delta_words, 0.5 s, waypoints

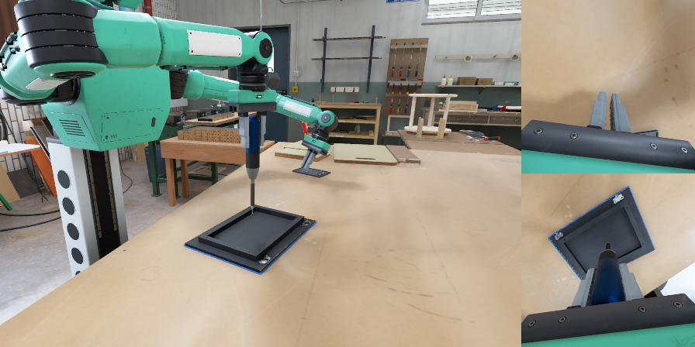R -19 133 742, 0 100 0, -78 0 -63, 34. L 188 327 1256, -44 89 -15, -58 -16 80, 8. Base. Camera 391, 0 28 96, 100 0 0

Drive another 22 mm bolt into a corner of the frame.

R right 16 down 7 near 99 tipaway 0 close 34 L right 85 away 85 tipaway 10 ccw 7 tipright 21 open 1 B500500500
